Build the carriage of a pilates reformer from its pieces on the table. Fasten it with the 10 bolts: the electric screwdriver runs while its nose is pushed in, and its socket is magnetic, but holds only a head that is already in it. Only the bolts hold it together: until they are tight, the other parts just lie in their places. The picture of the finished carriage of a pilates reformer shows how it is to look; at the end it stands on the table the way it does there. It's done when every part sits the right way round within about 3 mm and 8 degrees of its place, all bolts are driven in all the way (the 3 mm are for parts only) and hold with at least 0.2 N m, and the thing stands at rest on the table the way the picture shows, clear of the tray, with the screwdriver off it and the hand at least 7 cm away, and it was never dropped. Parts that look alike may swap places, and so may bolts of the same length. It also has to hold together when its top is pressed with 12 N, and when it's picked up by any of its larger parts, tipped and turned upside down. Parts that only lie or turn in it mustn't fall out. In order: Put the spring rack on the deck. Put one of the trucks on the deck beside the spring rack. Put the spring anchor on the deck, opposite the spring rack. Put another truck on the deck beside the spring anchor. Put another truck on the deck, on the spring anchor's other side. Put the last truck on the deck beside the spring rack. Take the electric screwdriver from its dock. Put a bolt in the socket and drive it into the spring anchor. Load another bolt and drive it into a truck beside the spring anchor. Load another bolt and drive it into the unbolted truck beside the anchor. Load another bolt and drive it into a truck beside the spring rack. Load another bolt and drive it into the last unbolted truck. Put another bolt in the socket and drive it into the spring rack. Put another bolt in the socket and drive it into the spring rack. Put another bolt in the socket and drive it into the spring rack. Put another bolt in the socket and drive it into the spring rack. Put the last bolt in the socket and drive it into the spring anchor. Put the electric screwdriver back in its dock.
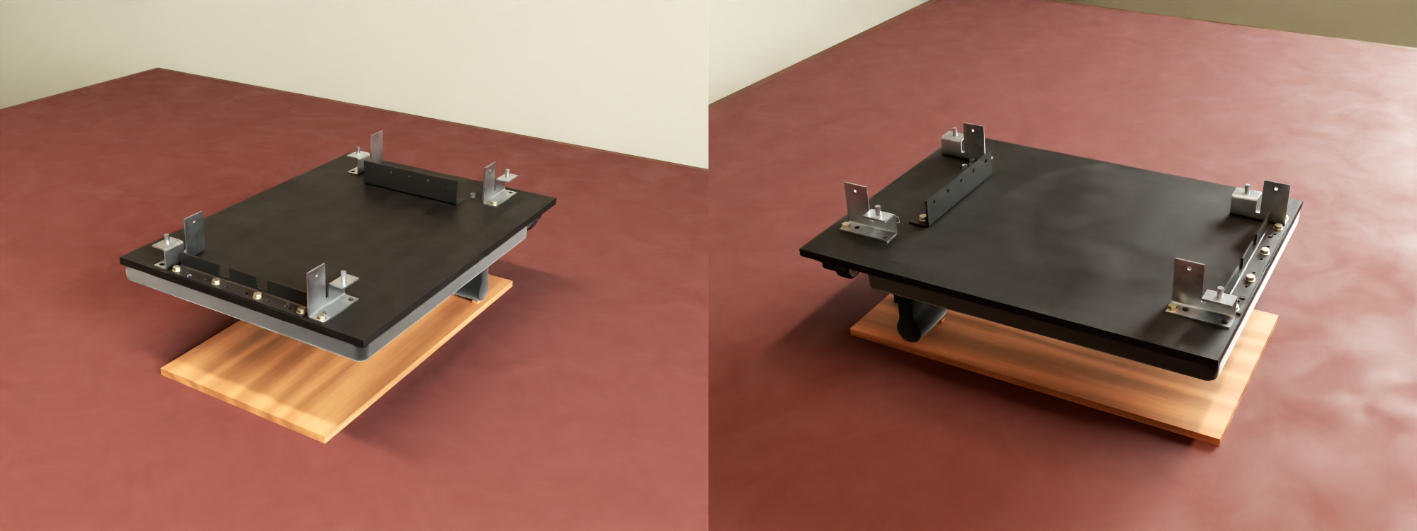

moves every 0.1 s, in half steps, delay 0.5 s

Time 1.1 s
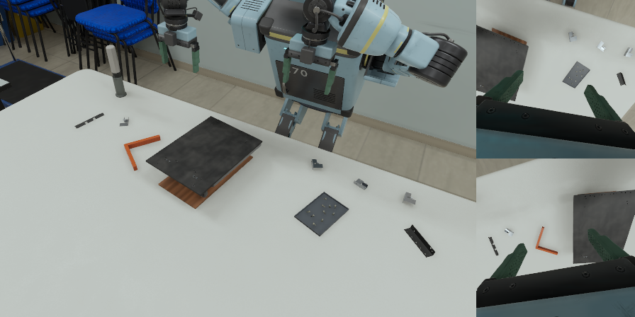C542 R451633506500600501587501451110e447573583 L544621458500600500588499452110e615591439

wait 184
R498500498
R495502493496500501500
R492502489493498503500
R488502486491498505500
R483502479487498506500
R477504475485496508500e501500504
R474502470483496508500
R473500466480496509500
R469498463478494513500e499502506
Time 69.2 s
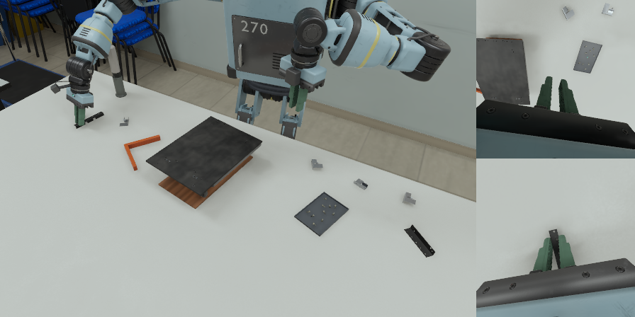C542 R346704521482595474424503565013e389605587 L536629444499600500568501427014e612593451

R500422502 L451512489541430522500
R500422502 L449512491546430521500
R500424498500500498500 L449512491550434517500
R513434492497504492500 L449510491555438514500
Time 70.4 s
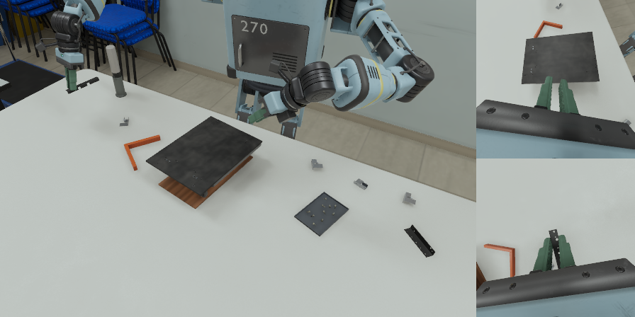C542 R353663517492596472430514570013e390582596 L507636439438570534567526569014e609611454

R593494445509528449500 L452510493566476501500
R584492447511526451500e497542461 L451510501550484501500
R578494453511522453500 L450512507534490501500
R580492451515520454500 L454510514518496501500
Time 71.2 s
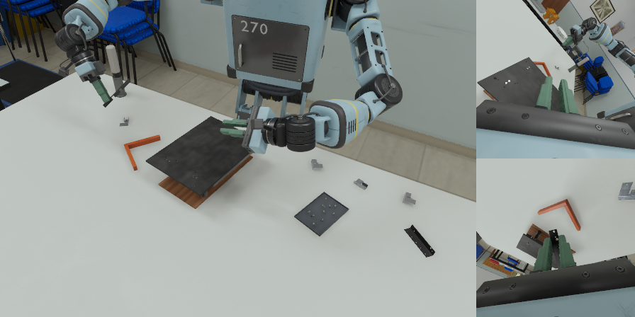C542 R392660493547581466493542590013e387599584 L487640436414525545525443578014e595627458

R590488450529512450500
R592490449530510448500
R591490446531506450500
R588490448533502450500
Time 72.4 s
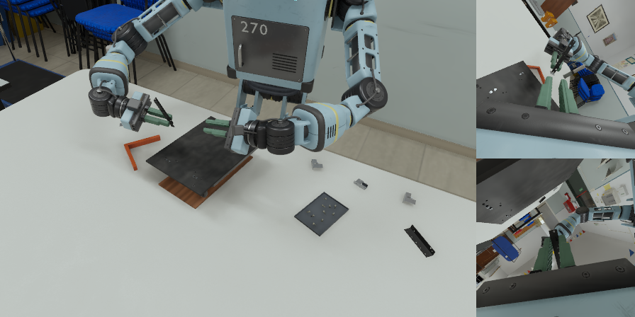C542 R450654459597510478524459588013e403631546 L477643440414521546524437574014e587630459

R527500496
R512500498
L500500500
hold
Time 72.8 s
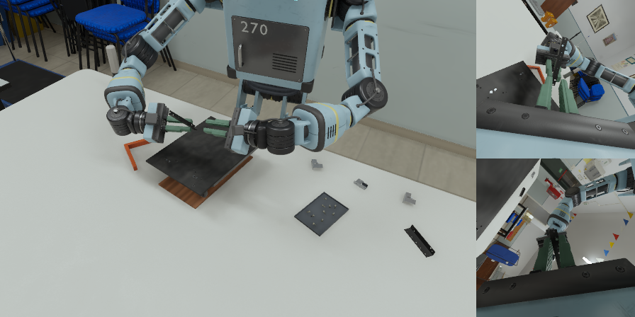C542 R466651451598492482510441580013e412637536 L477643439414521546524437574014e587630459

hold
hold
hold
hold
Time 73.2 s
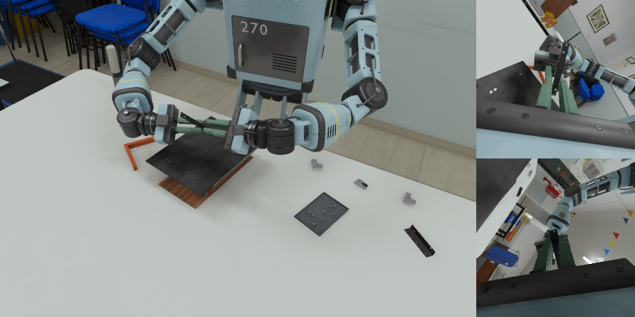C542 R473650450598491483509440579013e414638535 L477643440414521546524437574014e587630459

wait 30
L496500501
L491500505498498498500
L482500510497496495500
L476500511497496495500
L474502512497498495500
L476504513499498496500
L478506513
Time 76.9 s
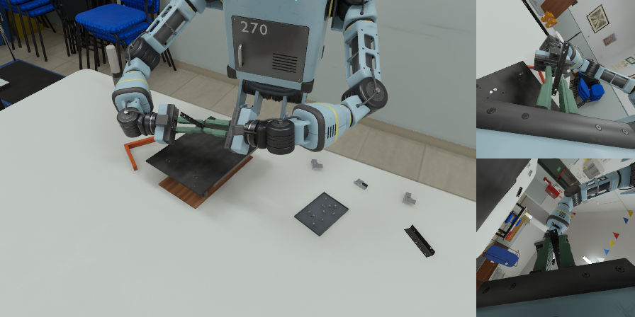C542 R473650450598492483509440580013e414638535 L477643440414521546524437574014e587630459

L480506511
L487504508
L492502503
hold
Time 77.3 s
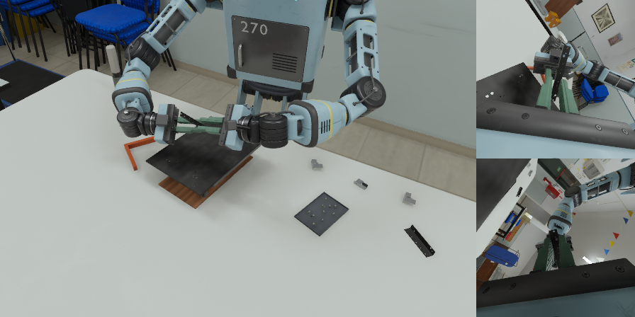C542 R473650450598492483509440580013e414638535 L472643442413525543520439576014e585629459

hold
L500500500498500500486
hold
hold
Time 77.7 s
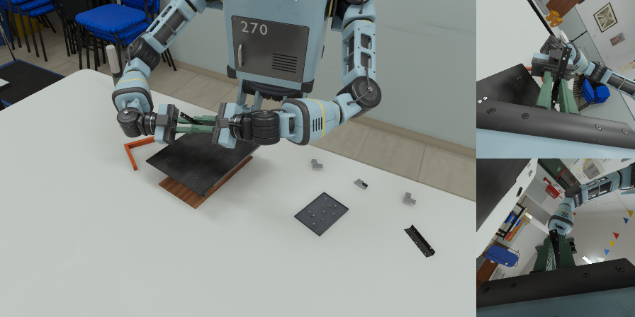C542 R473650450598492483509440580013e414638535 L468644444413526543519438576014e582629459

hold
hold
L500500502500500500500
hold
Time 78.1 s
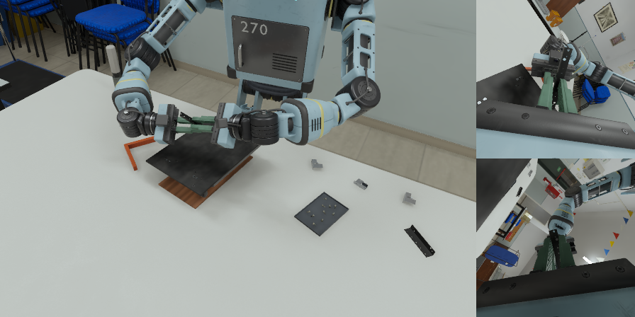C542 R473650450598492483509440580013e414638535 L467644444413526542519439577004e582629459

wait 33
R500500498502502500517
hold
hold
hold
hold
hold
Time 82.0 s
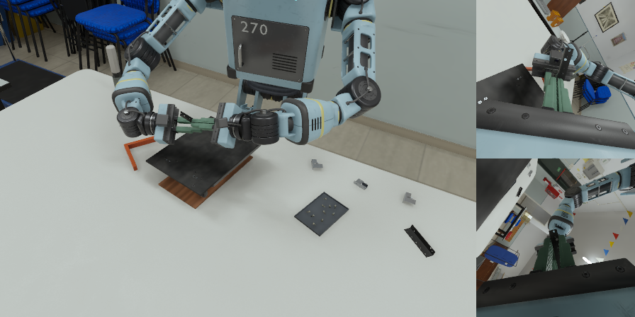C542 R473650450598492483509440580013e414638535 L467644444413527542518439577001e582629459

hold
R498502502
R490502503 L500498498
R475502503 L502498498
R462502509500500502500 L509496495
R449508515497500506500 L518490490
R438514525494498515526 L528486488
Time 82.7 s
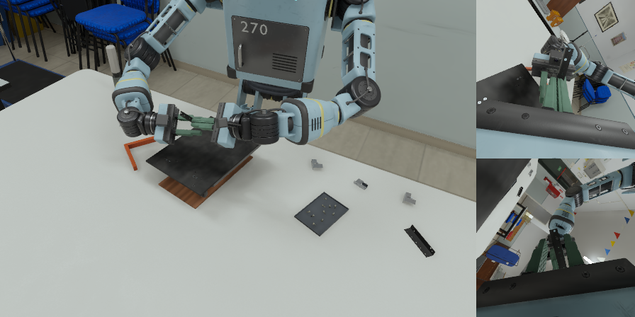C542 R473650450598492482510440579030e414638535 L467644445413526542519439577001e582629459

R434520541488498529500 L536484491496502497500
R436526551484498540500 L538492503487504492500
R441530558484496544500 L537506523474508484500e542464486
R442530564481494548500 L536522546461512474500
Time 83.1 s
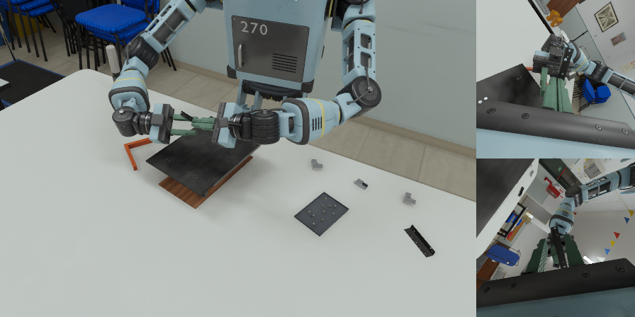C542 R468651451598492482510440579030e412637536 L468644444413526542519439577001e583629459

R440534568480490554500 L531534567450518467500
R435538570482488558500 L529546581445524462500
R429532571482484558500 L531544583443528460500
R429530573482480558500 L531540579449530458500
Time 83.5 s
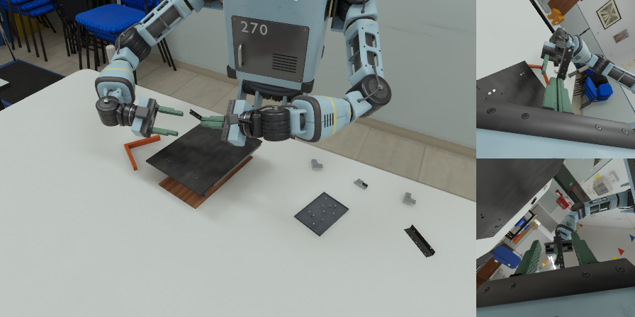C542 R454655459598511483520450584056e404631544 L475641442415531542518442579001e589626457

R429532573484478558500 L530538573455530459500
R431530573488478555500 L529536569459532460500
R436526568491478549500 L532536573460536454500
R438526564493476548500 L532536575464538452500
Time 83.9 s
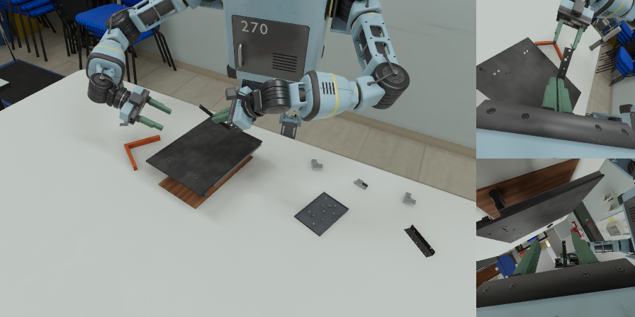C542 R441663474587546484530473591056e394621558 L482648456431563535519469593001e596614452

R432528567495474550500 L527540568470534457500
R427528570499472552500 L521544551479526467500
R425528572501470553500 L516548531487518478500
R430530569501472549500 L508548515494510487500
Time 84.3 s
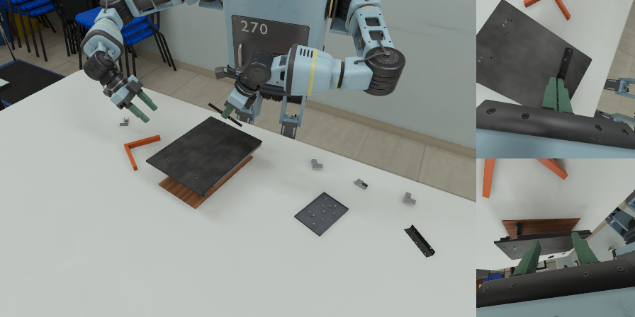C542 R425670490562578489522496597056e389609571 L489656473461590520536495593001e586602449

R439536562503478539500 L503544505
R448538551503486525500 L500536500
R460538539502492512500 L500526498
R465538529 L498516498
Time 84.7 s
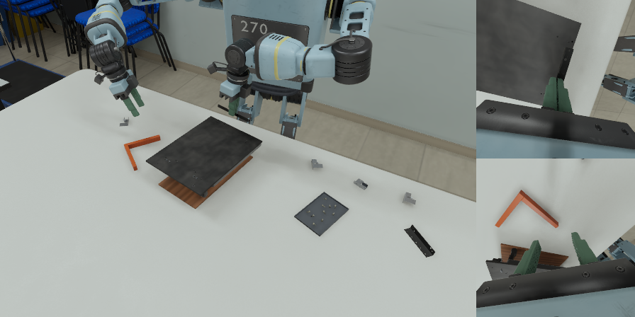C542 R410676505531595495502505600056e387601582 L495665487494600503557501582000e566597451

R472540526
R477536523
R483526518
R490516511500500502500
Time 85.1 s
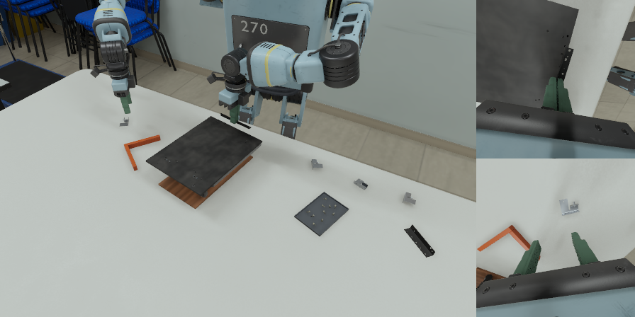C542 R396683519503600499484502599056e388595589 L496674489500600500561500579001e562601453

R495506503
hold
hold
hold
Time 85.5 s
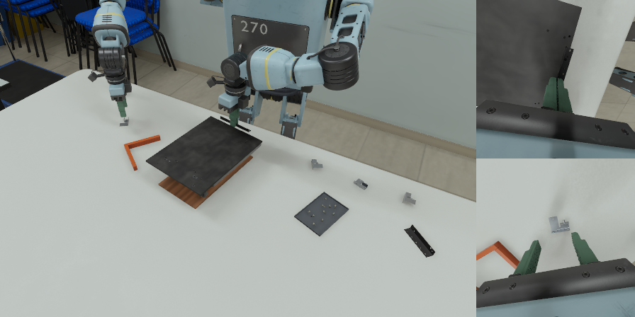C542 R390692525501600499482501598056e388595590 L496677488500600500561500579000e562602454

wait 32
L500504502
L500506502
L497510504
L497512504502498500500
L500514502
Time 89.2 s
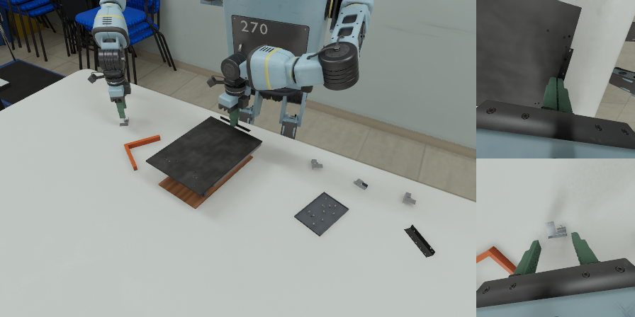C542 R389694526500600499482501598056e388595590 L496676488500600500561500579000e562602454

L500512500
L500508498
L500504500
L500502500
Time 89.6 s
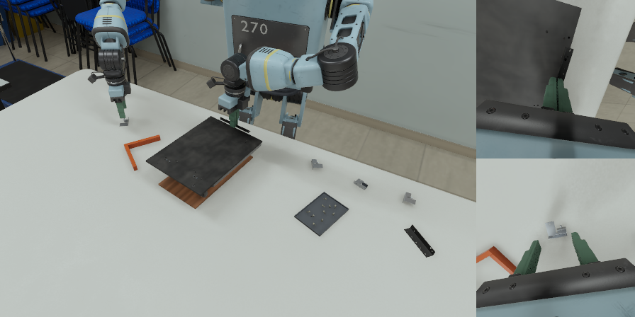C542 R389694526500600499482501598056e388595590 L496678489499600501561500579000e562603454

L498502502
L498502502500500498500
L500502500
L500502500e496494499
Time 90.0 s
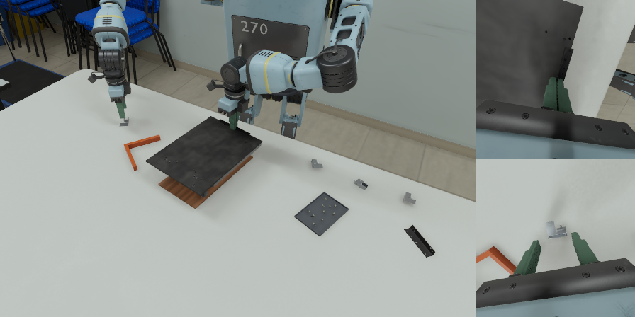C542 R389694526500600499482501598056e388595590 L496680489499600501560499580000e562605454

hold
hold
hold
hold
hold
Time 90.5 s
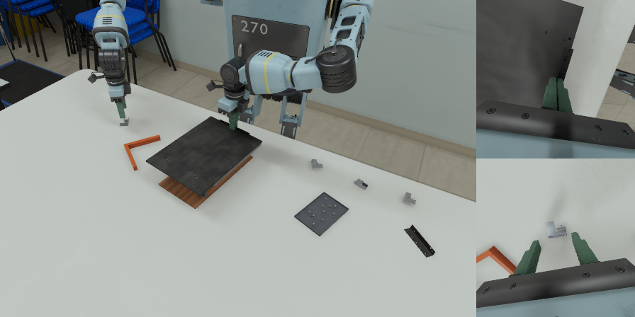C542 R389694526500600499482501598056e388595590 L495681489500600501560499580000e561605454

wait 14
L500502498
L501502496
L499502494
hold
L501502496
hold
L500504498
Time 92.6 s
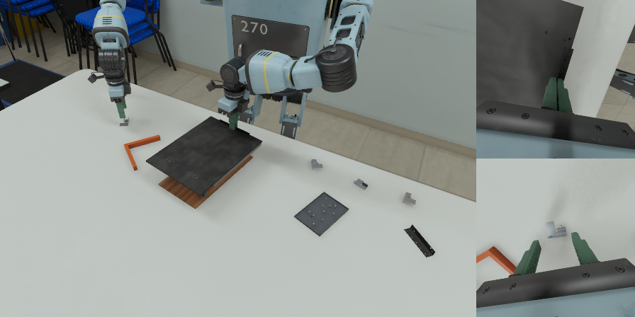C542 R389694526500600499482501598056e388595590 L495681489500600502560499580000e561604454

hold
L500504500
hold
L500506500
hold
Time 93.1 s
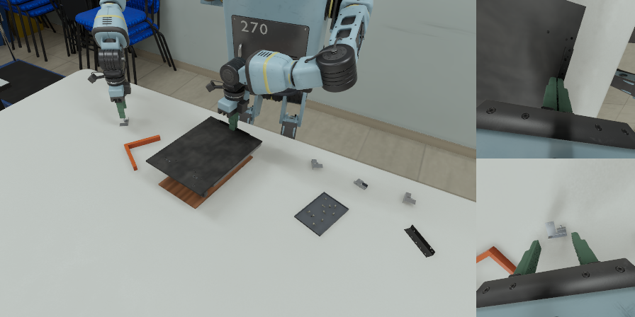C542 R389694526500600499482501598056e388595590 L495681488500600502560499580000e561604454

hold
hold
hold
hold
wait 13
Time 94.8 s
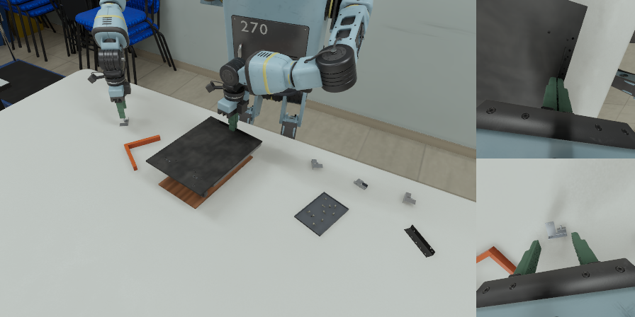C542 R389694526500600499482501598056e388595590 L495681488500600501560499580000e561604454

hold
hold
hold
hold
hold
hold
L502502502
L502500500
hold
hold
hold
L502502502
hold
L500502500
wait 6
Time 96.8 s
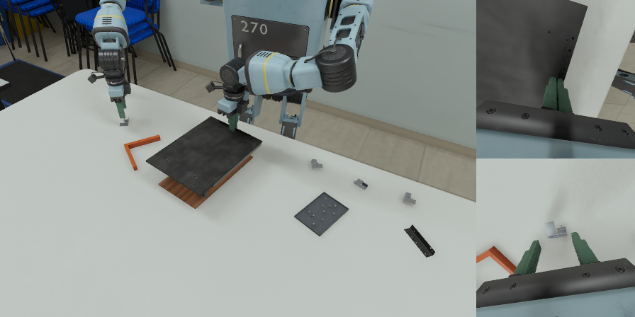C542 R389694526500600499482501598056e388595590 L495681488500600501560499580000e561604454

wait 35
L502502500
hold
hold
hold
hold
hold
hold
hold
hold
hold
hold
hold
hold
hold
hold
hold
hold
hold
hold
hold
hold
hold
hold
hold
hold
hold
hold
hold
hold
R500502500 L502502500500498500514
R500506500 L502502500500498500511
R500514500500502500500
R500526500500504500500
R502534502500504500500
R502538502500504500500 L498500502
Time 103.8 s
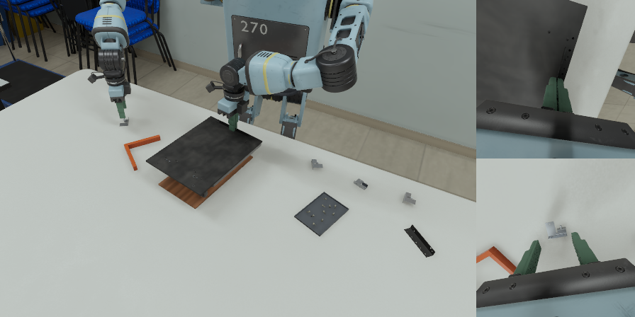C542 R389694526500600499482501598056e388595590 L495681488500600501560499580000e561604454

R502536502 L500496502
R500528502 L500490500
R500518502 L500482498
R500510500 L500470500
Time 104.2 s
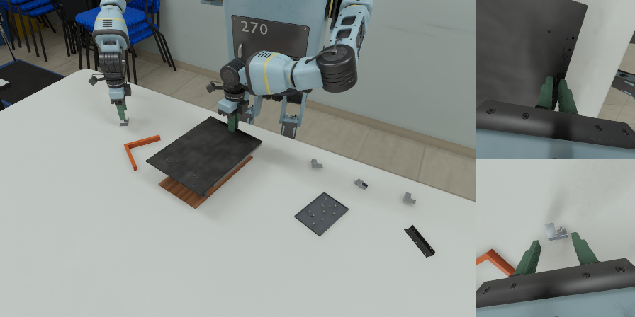C542 R389697526500600499484501599056e388597589 L495681488500600501560499580012e561605454

R500504500500500500460 L500456500
R500500500500500500460 L498446500
R500500500500500500460 L498444502
R500500500500500500490 L500454500
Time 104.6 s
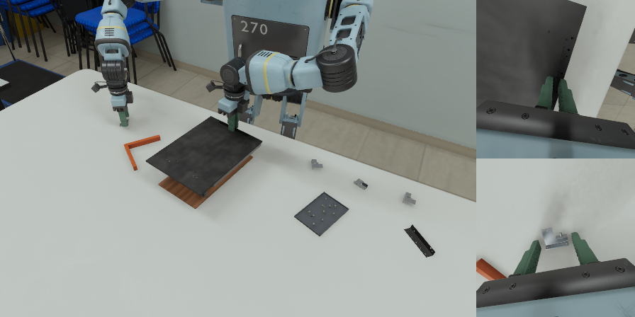C542 R389704527500600499486501599056e388601588 L495680488500600501560499580012e561604454

R500500500500500500490 L500470500
R500500500500500500490 L500486500
hold
hold
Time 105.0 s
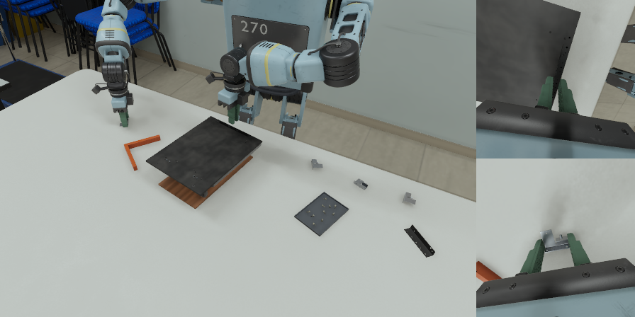C542 R389706527500600499486501599042e388602587 L495671488500600501559499580012e562599453

hold
hold
hold
hold
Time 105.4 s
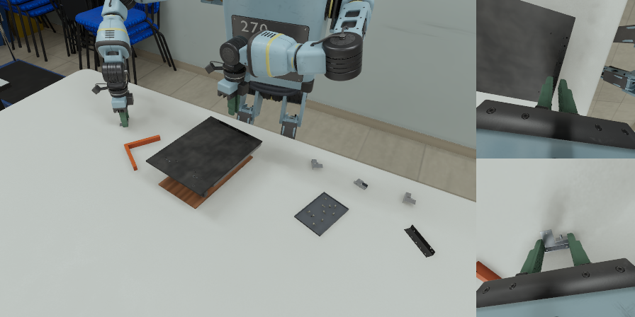C542 R389706527500600499486501599042e388602587 L495664488500600501559499580012e562595452

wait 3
R500498500 L500500498500500500506
R500490500 L501494492502494500500
R500480500 L503484482506484501497
R500462498 L507470467514470504500
R500444498 L509458451520460505500
R509434493500496498500 L510452445524454503500
R522434487497488495500 L508450443524452503500
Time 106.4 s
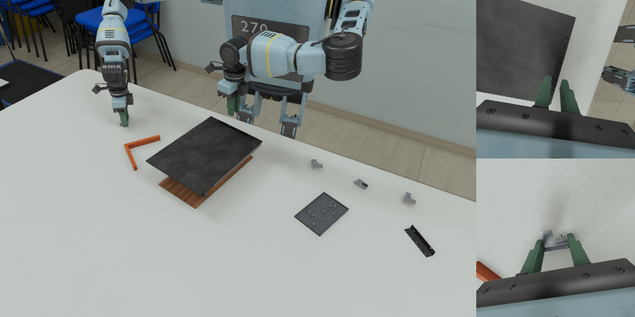C542 R389706527500600499486501599042e388602587 L495664488500600502559499581018e562595452

R540442475491478493500 L509444437526448500500
R555452466487468490500 L512438429531446498500
R565462459485464490500 L514438427533444495500
R567468455485462492500 L514440429535444493500
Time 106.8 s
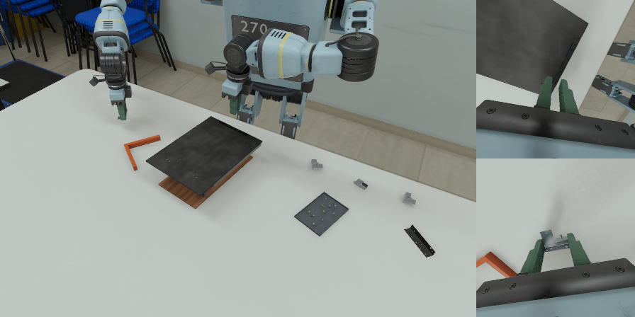C542 R389696527500600499485501599042e388597590 L497656480495599512538490592014e570594450

R571470454483460492500 L512438431536446489500
R578466451479458491500 L512438433536448487500
R582462449477456491500 L508448445532454486500e500480500
R582462447475456492500 L504466458528462488500
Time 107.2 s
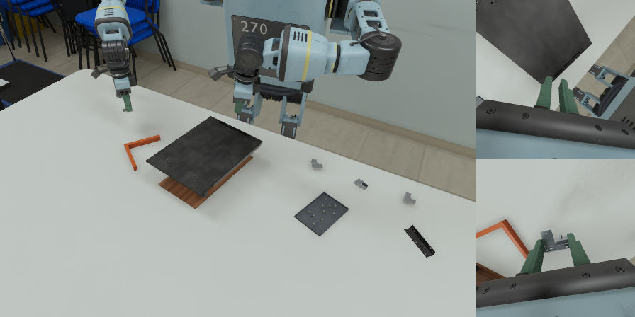C542 R399684521506600492467509594042e388592592 L499644465487594530499469595014e582593448

R580462447473456494500 L499488478520474491500
R580464447472456496500e497520467 L497508495511486494500
R581460445472458498500 L492522513505494497500
R582458447470458500500 L491532523
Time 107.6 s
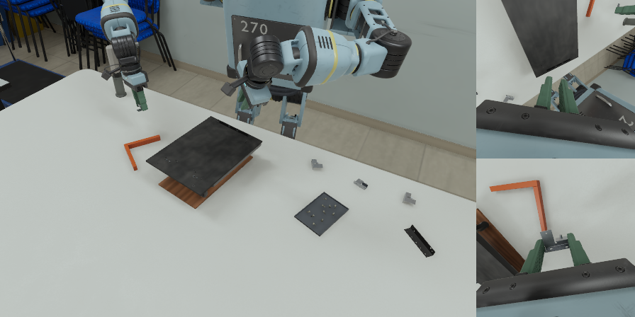C542 R415676510516597482441524577042e388594590 L502630450479585548460447575014e586590448

R582456449470460500500 L493526519
R580458449470462500500 L496520514
R578458449467462501500 L497510506
R578458449465462503500
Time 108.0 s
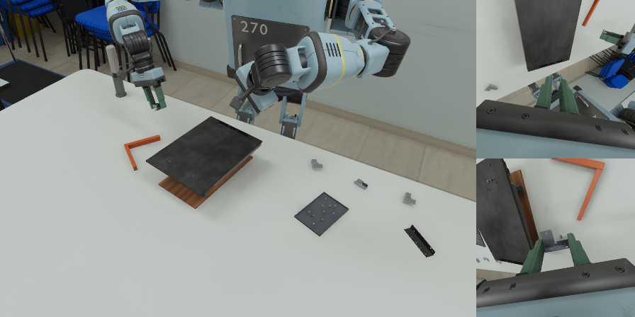C542 R433668498528591470421539546042e387599584 L501629447475580555444442559014e585589448

R578460449463464505500
R580464449463466507500e517528440
R573464454465470507500
R568464459467472505500
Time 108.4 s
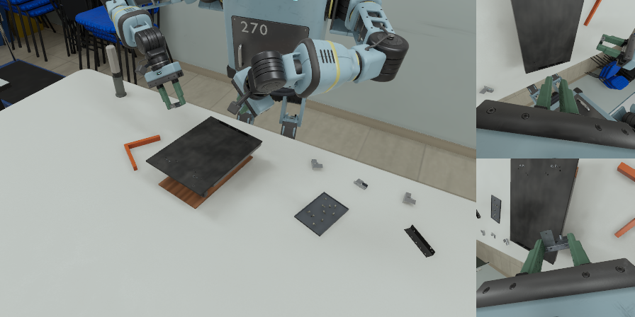C542 R451659486538583460411545510042e388606574 L500634450475580555444442559014e585593448

R568468459469472508500
R572464452464474509500
R568474451469478508500
R559490458477484505500
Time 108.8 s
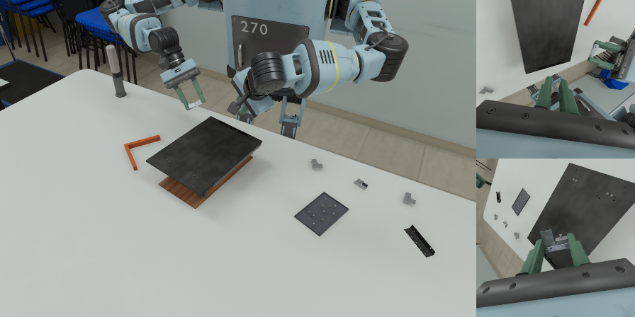C542 R468650475547573450412539474042e390613561 L500634450475580555444442559014e585593448

R548506462486490502500
R537520467494496501500e527518464
R523520477
R512512486
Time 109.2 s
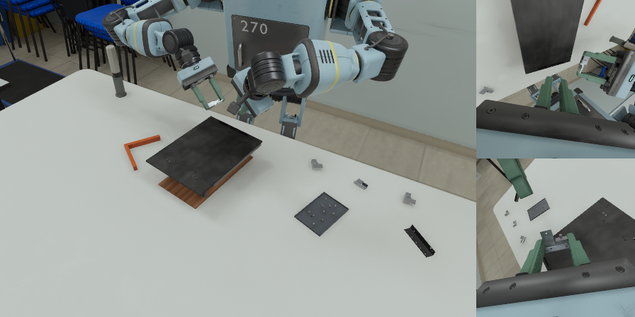C542 R484642465554562443418523448042e396619548 L500634450475580555444442559014e585592448

R505506495500500500500
hold
hold
hold
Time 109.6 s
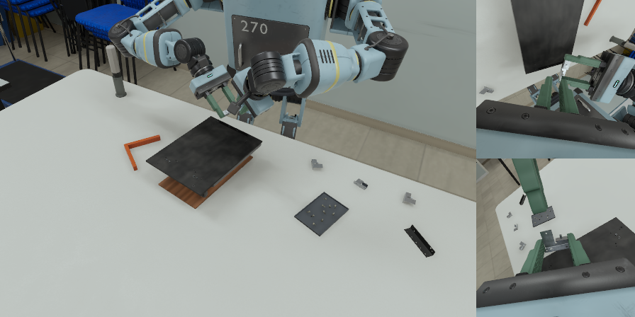C542 R493644457556558441421517441042e403624538 L500634450475580555444442559014e585592448

hold
hold
hold
hold
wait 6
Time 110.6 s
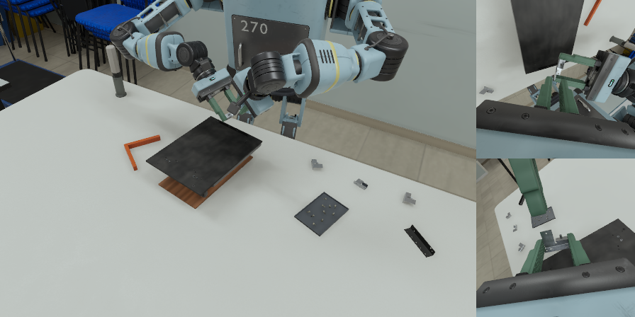C542 R494645456556558441421517441042e404625536 L500634450475580555444442559014e585592448

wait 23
L497504504
L495510507
L494516511500500502500
L494518513
L494522515498500502500
L493524517
L494522515
L494516511
L497510506
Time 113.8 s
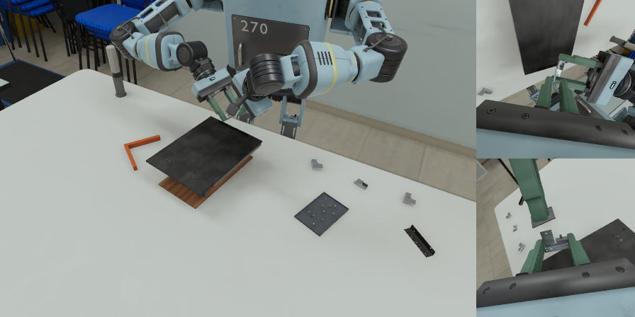C542 R494645456556558441421517441042e404625536 L499636452475580555445441559014e585593448

L500506502
hold
hold
L500500500500500500486
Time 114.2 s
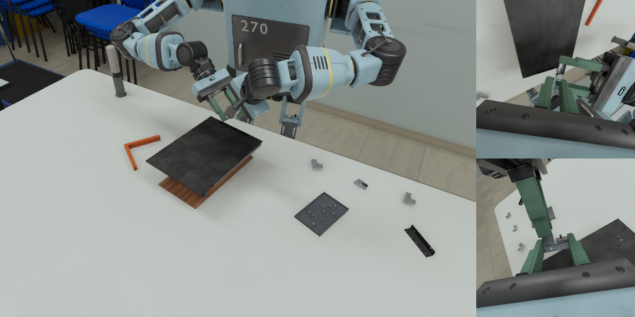C542 R494645456556558441421517441042e404625536 L498641455474580554445442560014e585596448

hold
hold
L500500500
hold
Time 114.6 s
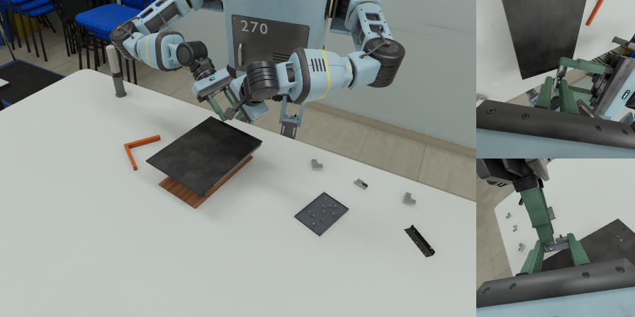C542 R494645456556558441421517441042e404625536 L497642456474580554445442560014e585597449

hold
hold
hold
hold
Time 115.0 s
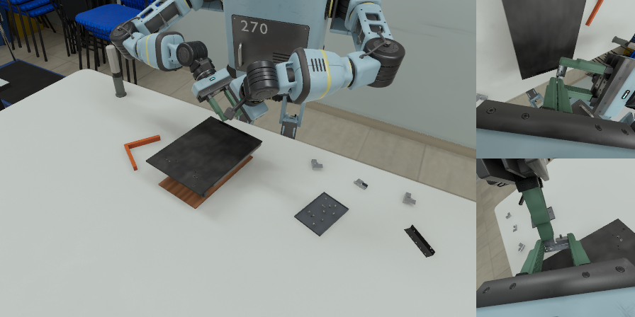C542 R494645456556558441421517441042e404625536 L497642456474580554445442560000e585597449

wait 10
R500500500500500500515
hold
hold
hold
hold
hold
hold
R498498502
